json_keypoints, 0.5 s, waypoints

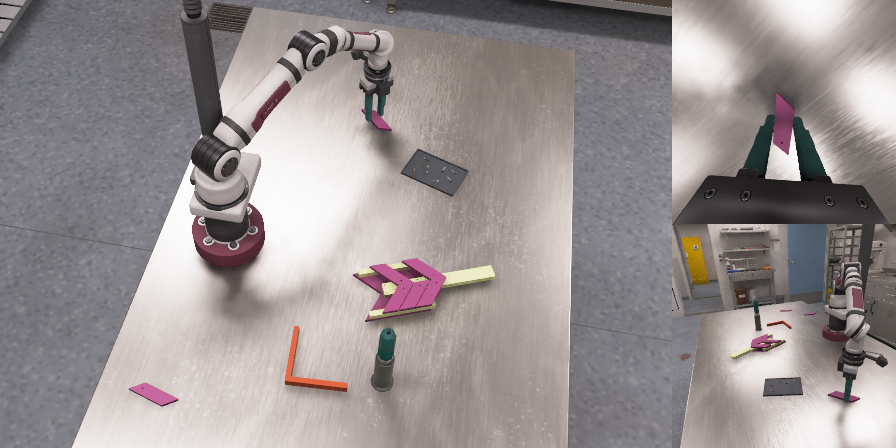R 275 455 26, 1 1 -100, 73 68 1, 27. Camera 445 -1022 1514, -11 59 -80, 98 19 1
{"arm": {"points": [274.2, 454.0, 146.5, 257.8, 438.7, 26.3, 292.0, 470.7, 26.6]}}

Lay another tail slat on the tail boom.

{"arm": {"points": [330.1, 270.3, 180.2, 317.7, 254.8, 60.1, 343.6, 286.6, 60.3]}}
